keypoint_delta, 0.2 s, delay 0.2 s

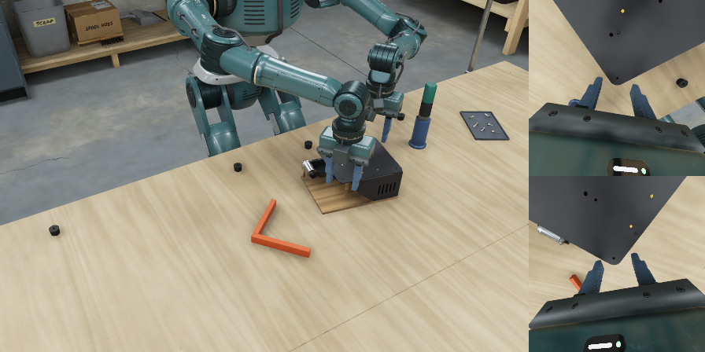R 177 704 863, 1 100 0, 90 -1 -44, 50. L 277 704 1050, 1 100 0, -90 1 45, 50. Base. Camera 794, 0 63 78, 100 0 0

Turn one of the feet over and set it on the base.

R498492499 L501493501 B500500500
